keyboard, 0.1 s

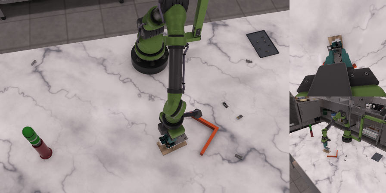R 91 1014 426, 1 100 0, -44 0 90, 27. Camera 1096, 0 86 50, 100 0 0

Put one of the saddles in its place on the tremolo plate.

> f3 x27
